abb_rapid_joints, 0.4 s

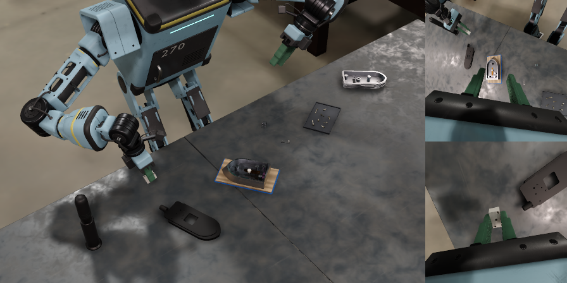R joints 45 65 -19 120 76 -91 -51, 418 -353 852, 9 21 -97, 100 -5 8, 19. L joints 118 44 -69 101 122 -84 77, 466 110 1098, -16 -60 -79, -31 79 -53, 45. Torso joints 402. Base. Camera 1573 -868 2164, -61 40 -69, 58 81 -4
T_ROB_R: MoveAbsJ [44.7,65.0,-18.6,119.5,76.5,-90.7,-51.4], vmax, fine, tool0;
T_ROB_R: g_MoveTo 19.1;
T_ROB_L: MoveAbsJ [117.8,43.7,-68.8,101.2,121.7,-83.8,77.3], vmax, fine, tool0;
T_ROB_L: g_MoveTo 45.2;
Set_torso [402.4];
Set_base [0.0,0.0,0.0];

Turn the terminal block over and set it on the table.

T_ROB_R: MoveAbsJ [47.2,57.9,-14.6,121.2,86.4,-86.8,-43.1], vmax, fine, tool0;
T_ROB_R: g_MoveTo 13.2;
T_ROB_L: MoveAbsJ [101.2,50.6,-62.1,106.9,130.5,-63.5,75.6], vmax, fine, tool0;
